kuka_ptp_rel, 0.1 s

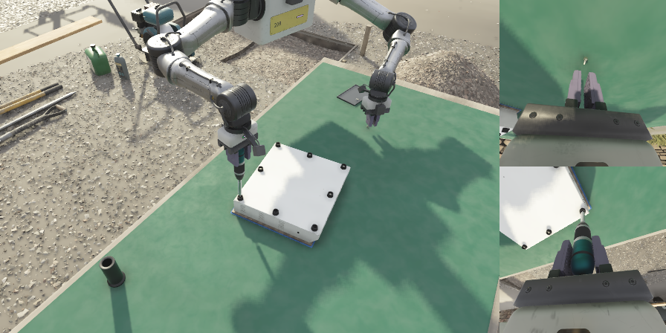R joints 80 74 -78 80 86 -91 3, 500 -587 240, 1 0 -100, 5 -100 0, 31. L joints 67 25 -91 93 65 -76 39, 513 68 44, 8 -5 -100, 52 85 0, 10. Torso joints 325. Base. Camera 1048 -1000 878, -55 45 -70, 64 77 -1

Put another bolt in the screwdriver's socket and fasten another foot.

R: PTP_REL {A1 -0.09, A2 0.03, A3 -0.02, A4 0.06, A5 0.00, A6 0.11, A7 0.03}
R: GRIP(0.0)
L: GRIP(9.8)
